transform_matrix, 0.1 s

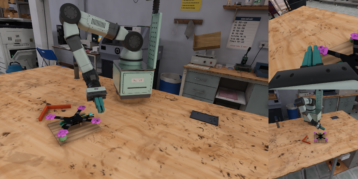R 223 289 849, -16 87 -46, 98 18 0, 6. Camera 286 953 1220, -29 -88 -37, -96 29 7
matrix: -0.085 0.984 -0.159 0.223 0.455 0.180 0.872 0.289 0.886 0.002 -0.463 0.849; gripper: 0.006

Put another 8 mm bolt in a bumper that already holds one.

matrix: -0.085 0.984 -0.159 0.226 0.455 0.180 0.872 0.292 0.886 0.002 -0.463 0.848; gripper: 0.000
